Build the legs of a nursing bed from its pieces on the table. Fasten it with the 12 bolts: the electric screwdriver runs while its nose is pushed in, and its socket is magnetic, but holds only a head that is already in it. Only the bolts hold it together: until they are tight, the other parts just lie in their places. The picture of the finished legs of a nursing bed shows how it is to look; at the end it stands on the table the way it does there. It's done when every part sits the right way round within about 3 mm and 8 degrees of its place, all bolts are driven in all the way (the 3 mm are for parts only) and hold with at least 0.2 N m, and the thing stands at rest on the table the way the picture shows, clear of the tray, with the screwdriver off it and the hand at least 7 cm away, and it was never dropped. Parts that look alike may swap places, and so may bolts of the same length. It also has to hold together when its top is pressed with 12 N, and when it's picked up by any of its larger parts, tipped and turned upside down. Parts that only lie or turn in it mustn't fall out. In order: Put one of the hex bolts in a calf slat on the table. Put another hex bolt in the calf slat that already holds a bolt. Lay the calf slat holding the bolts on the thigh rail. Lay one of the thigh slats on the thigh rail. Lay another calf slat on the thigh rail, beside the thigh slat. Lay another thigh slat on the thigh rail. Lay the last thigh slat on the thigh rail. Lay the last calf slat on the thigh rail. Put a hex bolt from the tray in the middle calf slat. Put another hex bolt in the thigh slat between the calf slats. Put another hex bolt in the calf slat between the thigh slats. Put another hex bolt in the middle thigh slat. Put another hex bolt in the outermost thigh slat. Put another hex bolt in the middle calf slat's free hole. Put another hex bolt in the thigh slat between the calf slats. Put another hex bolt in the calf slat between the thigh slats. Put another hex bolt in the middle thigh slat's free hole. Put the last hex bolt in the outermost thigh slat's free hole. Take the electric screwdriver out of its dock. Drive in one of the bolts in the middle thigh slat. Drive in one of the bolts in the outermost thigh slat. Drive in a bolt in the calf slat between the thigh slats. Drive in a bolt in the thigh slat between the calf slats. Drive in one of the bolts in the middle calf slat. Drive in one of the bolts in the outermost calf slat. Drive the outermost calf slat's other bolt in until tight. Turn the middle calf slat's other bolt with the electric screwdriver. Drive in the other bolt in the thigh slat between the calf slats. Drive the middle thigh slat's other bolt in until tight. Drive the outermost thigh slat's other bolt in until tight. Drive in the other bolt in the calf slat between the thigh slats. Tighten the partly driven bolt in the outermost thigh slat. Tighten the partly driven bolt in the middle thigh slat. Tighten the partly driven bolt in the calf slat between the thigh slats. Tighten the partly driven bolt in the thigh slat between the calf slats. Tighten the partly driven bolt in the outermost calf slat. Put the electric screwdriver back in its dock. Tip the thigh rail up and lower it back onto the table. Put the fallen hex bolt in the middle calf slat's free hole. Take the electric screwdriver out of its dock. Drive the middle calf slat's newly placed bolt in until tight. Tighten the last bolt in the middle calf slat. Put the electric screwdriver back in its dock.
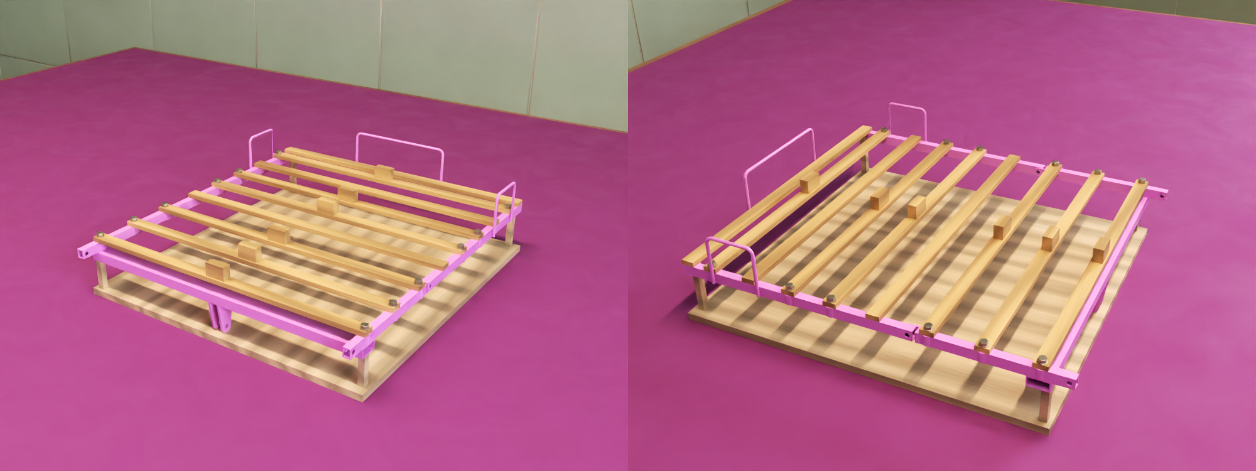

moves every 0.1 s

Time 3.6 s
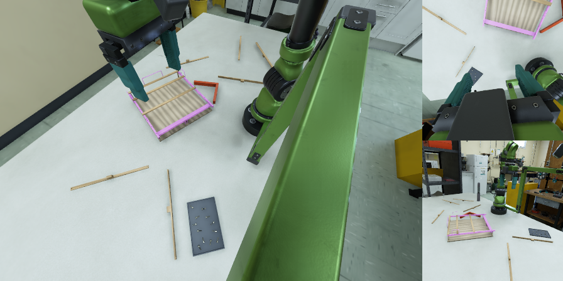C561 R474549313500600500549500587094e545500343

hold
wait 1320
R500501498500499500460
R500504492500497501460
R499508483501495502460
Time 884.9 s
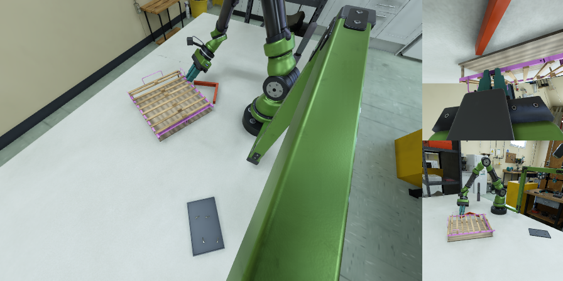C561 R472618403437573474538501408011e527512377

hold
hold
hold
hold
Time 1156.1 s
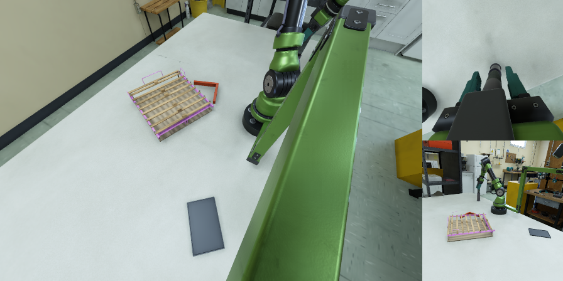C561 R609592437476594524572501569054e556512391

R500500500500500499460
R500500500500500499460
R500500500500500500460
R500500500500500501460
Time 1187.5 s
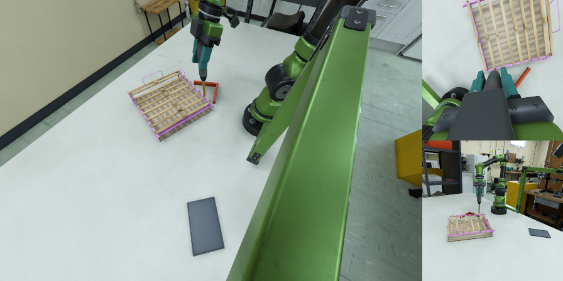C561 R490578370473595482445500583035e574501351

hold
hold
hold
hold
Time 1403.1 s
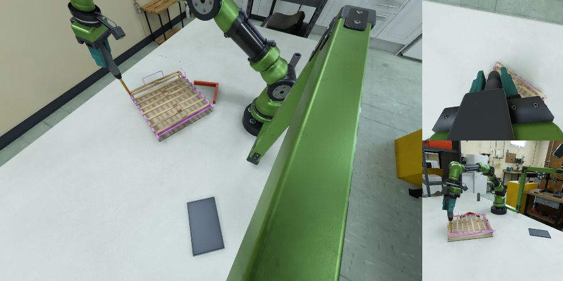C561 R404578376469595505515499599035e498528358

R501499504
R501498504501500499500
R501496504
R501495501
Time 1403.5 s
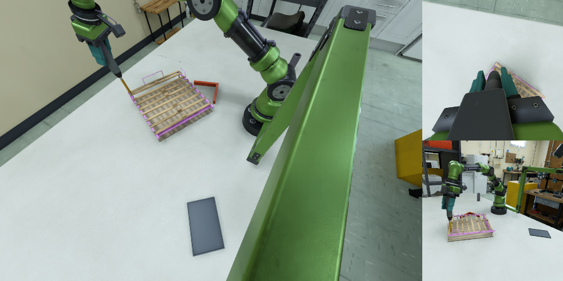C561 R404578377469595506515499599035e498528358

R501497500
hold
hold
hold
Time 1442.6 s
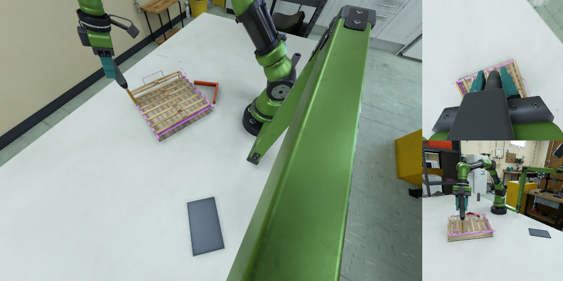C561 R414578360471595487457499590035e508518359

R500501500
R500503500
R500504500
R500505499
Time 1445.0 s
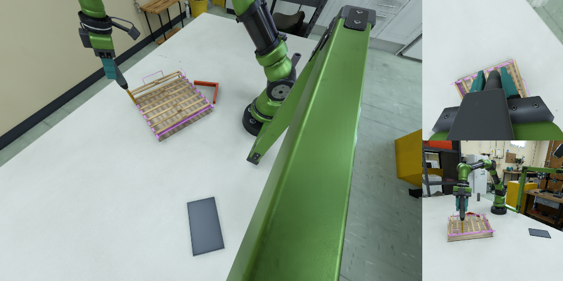C561 R414579360470595488457498590035e508518359

R501506499
hold
R501507499
hold
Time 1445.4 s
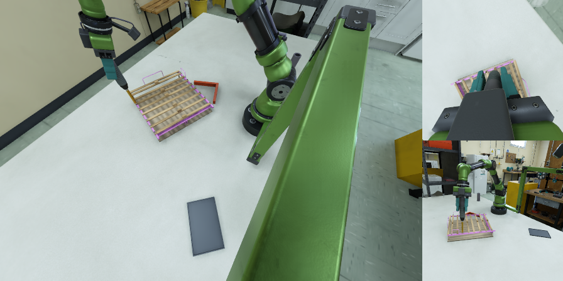C561 R414580360470595488457498590035e508518359

hold
hold
hold
hold
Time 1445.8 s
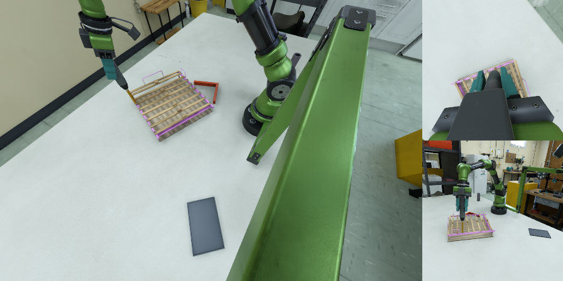C561 R414580360470595488457498590035e508518359

hold
R500508499
hold
hold
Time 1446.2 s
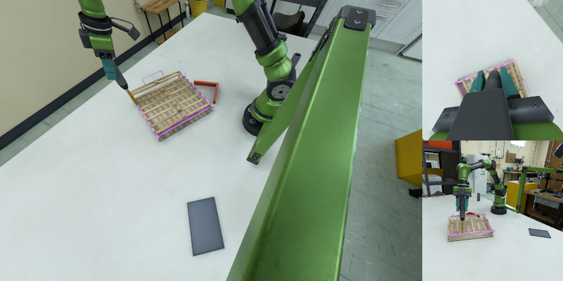C561 R414580360471595488457498590035e508518359

hold
hold
hold
hold
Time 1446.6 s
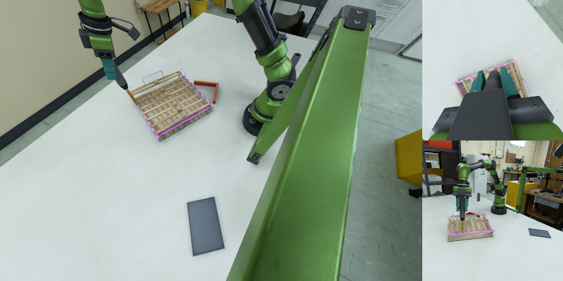C561 R414580360470595488457498590035e508518359

hold
hold
hold
hold
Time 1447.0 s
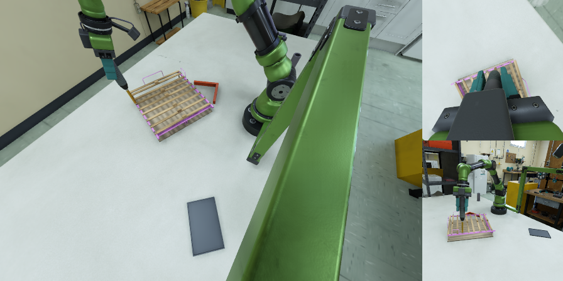C561 R414580360471595488457498590035e508518359

hold
hold
hold
hold
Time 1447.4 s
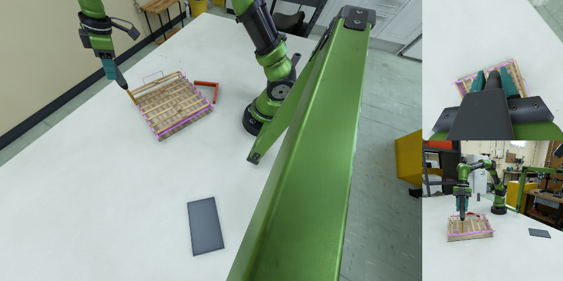C561 R414580360471595488457498590034e508518358

hold
R500508500
hold
hold
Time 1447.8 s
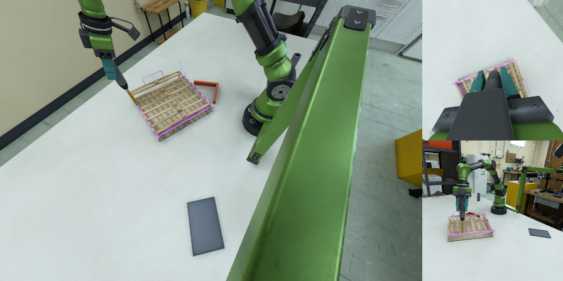C561 R414580360471595488457498590034e508518359

hold
hold
hold
hold
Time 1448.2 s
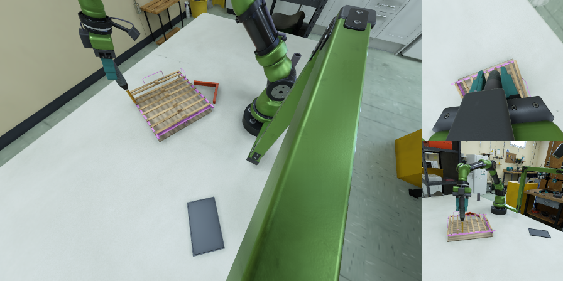C561 R414580360471595488457498590034e508518359

R500508499
hold
hold
R501509500
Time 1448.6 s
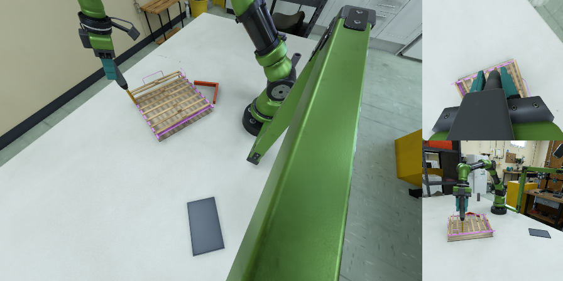C561 R414580360471595488457498590034e508518359

hold
hold
hold
hold
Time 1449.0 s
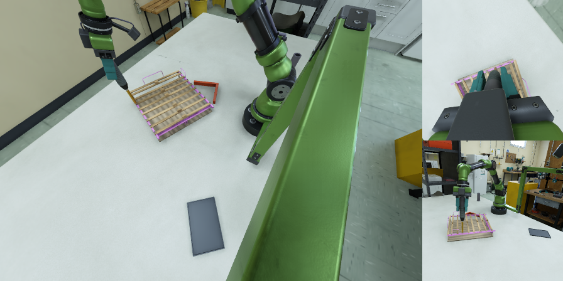C561 R414580360470595488457498590034e508518359

R500509500
hold
hold
hold
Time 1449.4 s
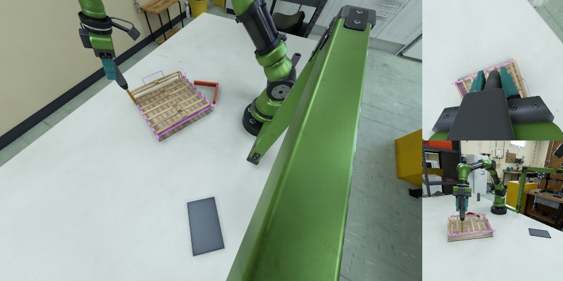C561 R414580360471595488457498590034e508518359

hold
hold
R501506499
R501503499
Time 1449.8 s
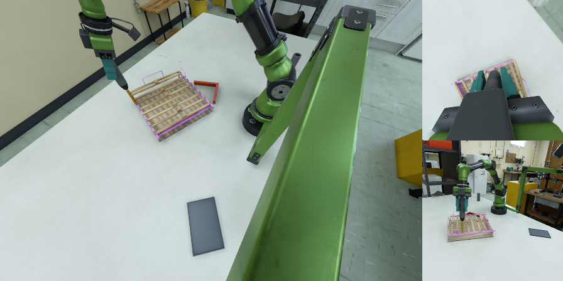C561 R414580360470595488457498590034e508518359

R501500499
R501500498
R501500499
R501499499
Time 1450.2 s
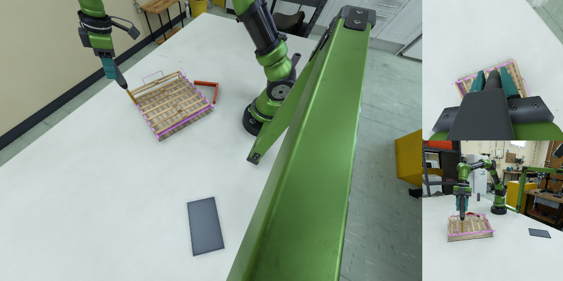C561 R414579360470595488457498590034e508518358

R501498499
hold
R500498499
hold
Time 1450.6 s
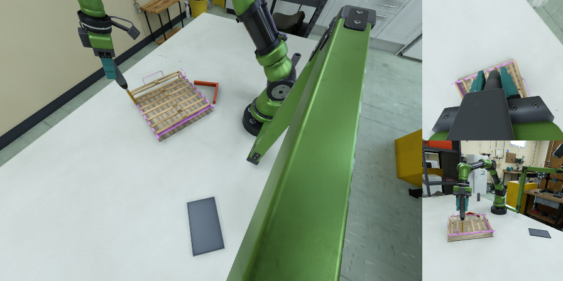C561 R414579360471595488457498590034e508518358

hold
hold
hold
hold
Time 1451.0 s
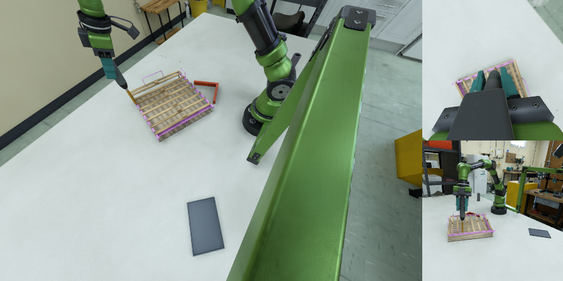C561 R414579360471595488457498590034e508518358

hold
hold
hold
hold
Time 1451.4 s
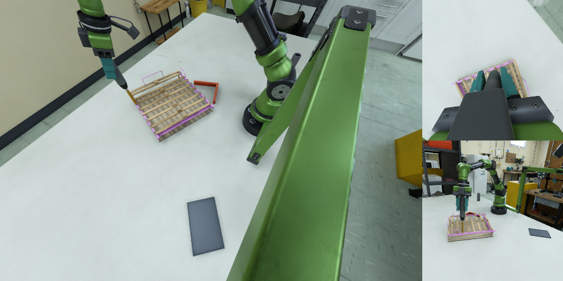C561 R414579360471595488457498590034e508518358

hold
hold
hold
hold
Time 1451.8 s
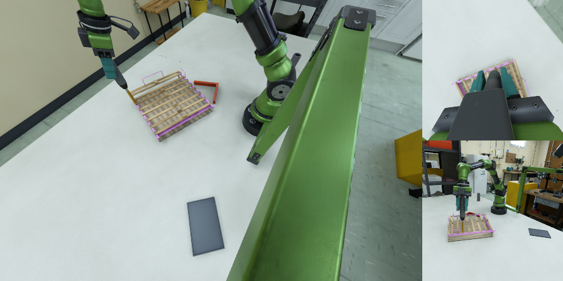C561 R414579360471595487457499590034e508518359

hold
hold
hold
hold
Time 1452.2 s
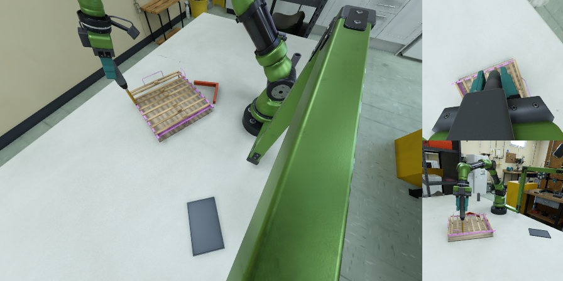C561 R414579360471595487457499590034e508518359

hold
hold
hold
hold
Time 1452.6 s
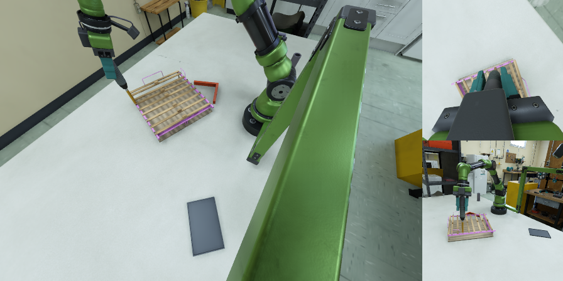C561 R414579360471595487457499590034e508518359

hold
hold
hold
hold
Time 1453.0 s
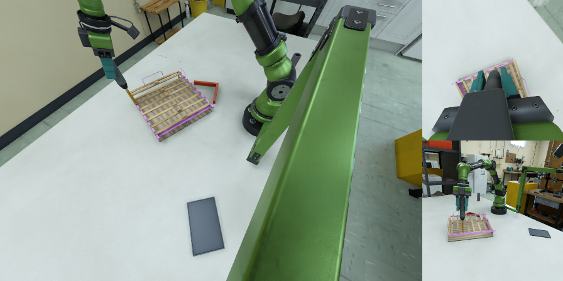C561 R414579360471595487457499590034e508518359

hold
R501499500
R501500500
R501502500
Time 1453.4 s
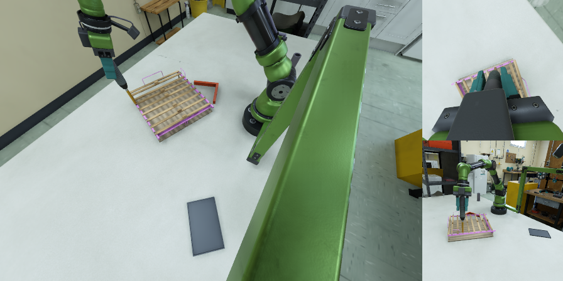C561 R414579360471595487457499590034e508518359

R501503500
R501504500
R501505499
hold
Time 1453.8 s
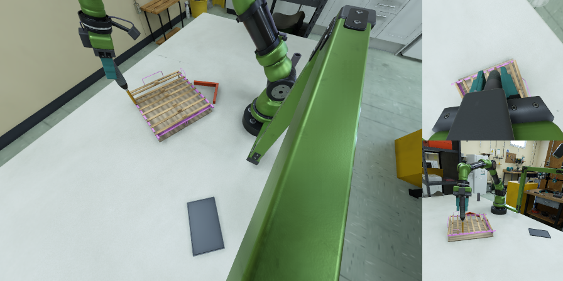C561 R414579360470595487457498590034e508518359

R501505499
hold
hold
hold
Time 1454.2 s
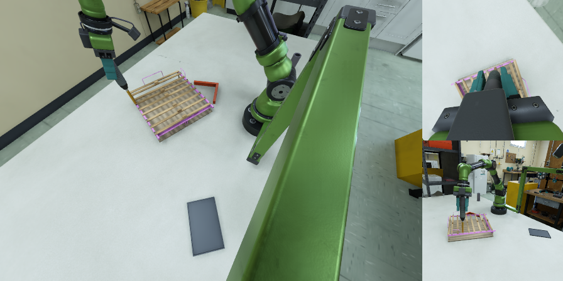C561 R414579359470595488457498590034e509518358

hold
hold
hold
R500505499
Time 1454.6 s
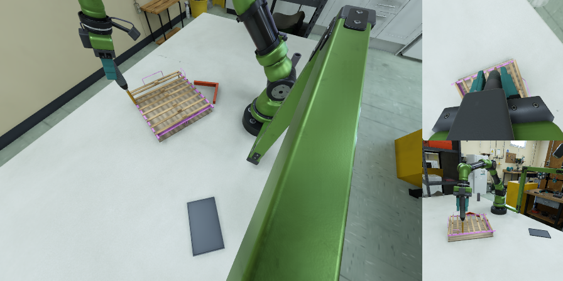C561 R414579359470595488457498590034e509518358

hold
R501506499
R501506500
hold
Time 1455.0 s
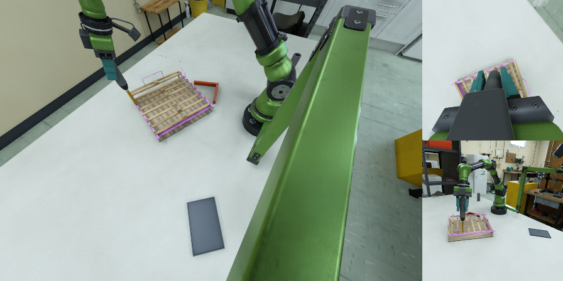C561 R414580359470595488457498590034e509518358

hold
hold
hold
hold
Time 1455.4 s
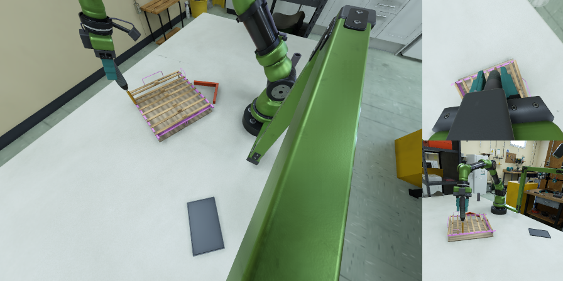C561 R414580359470595488457498590034e508518359

hold
hold
hold
R500505500
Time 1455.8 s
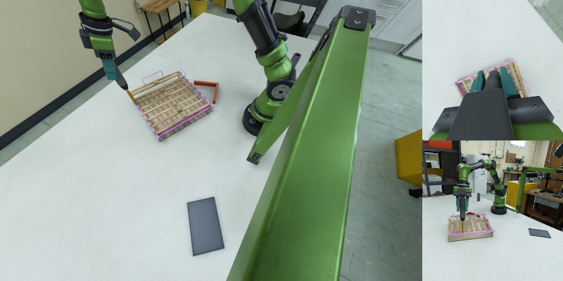C561 R414580360470595487457498590034e508518359

hold
hold
R500505499500500499500
hold
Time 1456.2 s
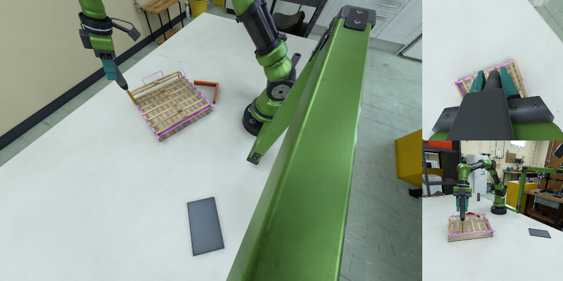C561 R414580360471595487456499590034e508518359

R501505499
hold
R501505500
hold
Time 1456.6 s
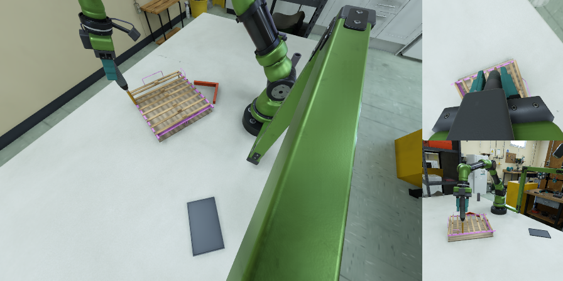C561 R414580359471595488456498590034e508518359

hold
hold
hold
hold
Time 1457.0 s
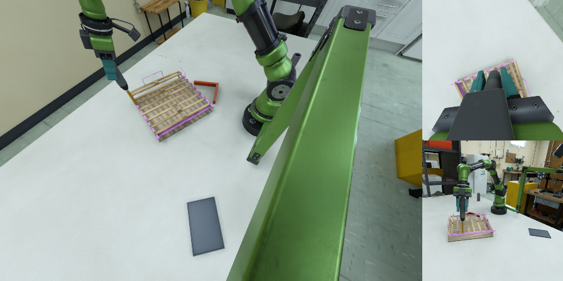C561 R414580360471595487456498590034e508518359

hold
R501505499
hold
hold
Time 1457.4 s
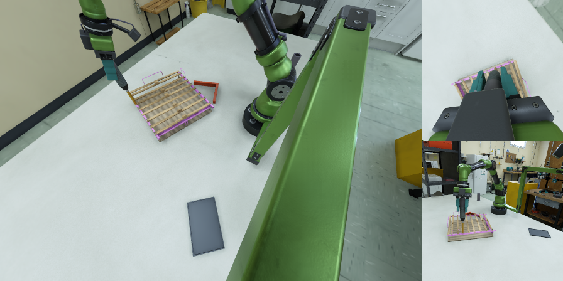C561 R414580359470595488456498590034e508518359

hold
hold
hold
hold
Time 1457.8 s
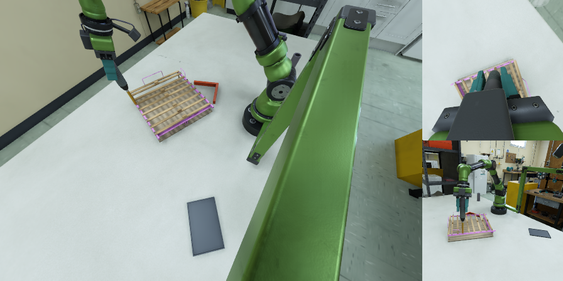C561 R414580359470595488456498590034e508518359

hold
hold
hold
R501505499
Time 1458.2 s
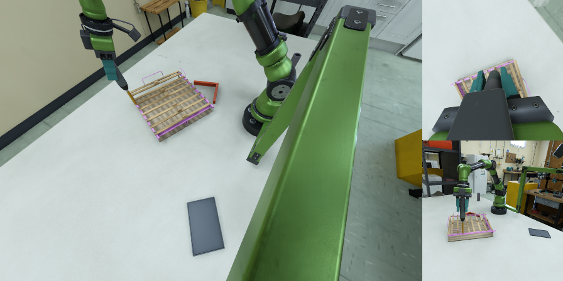C561 R414580360470595487456498590034e508518359

hold
R501505500
hold
hold
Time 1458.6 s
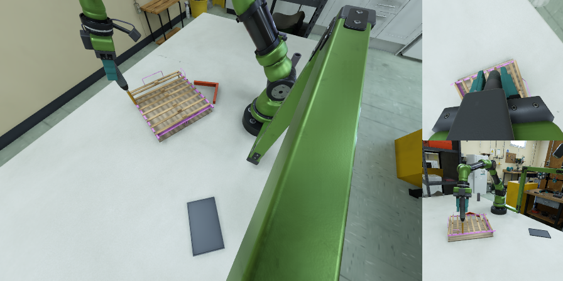C561 R414580360470595487456498590034e508518359

hold
R501505499
hold
hold
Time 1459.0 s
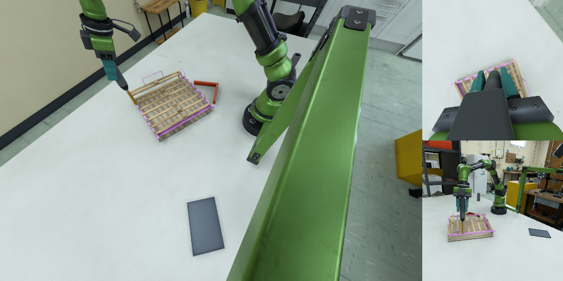C561 R414580360470595487456498590034e508518359

R501505499
hold
hold
hold
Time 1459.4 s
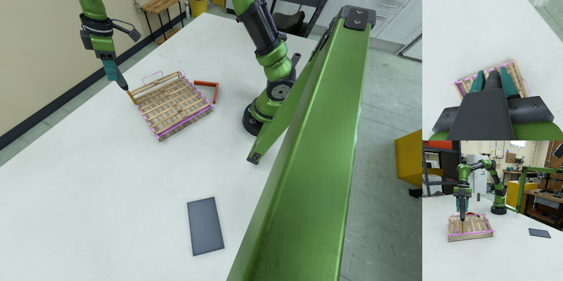C561 R414580360470595487456498590034e508518359

hold
hold
hold
hold
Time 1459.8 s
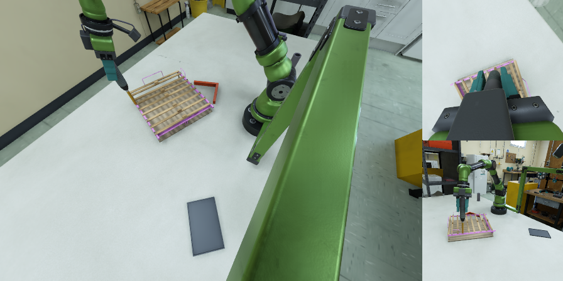C561 R414580360470595488456498590034e508518359

hold
hold
hold
R501504499
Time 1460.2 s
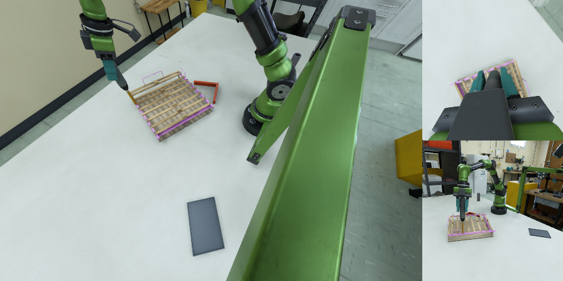C561 R414580360470595487456498590034e508518359

R501502500
R501499500
R501498500
R501497500
